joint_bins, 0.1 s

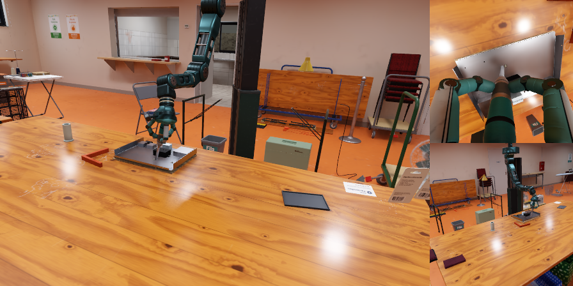R joints -58 19 72 18 -66 126, 320 382 113, 19 -14 -97, 25 -95 19, 24, tips 0 -21 134, 18 11 134, -17 10 133. Torso joints 816. Base. Camera 231 1474 494, -12 -93 -34, -99 11 5

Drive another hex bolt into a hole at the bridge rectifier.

128 128 128 128 128 128 15 128 128 128 128 128 128 128 128 128 128 128 128 128
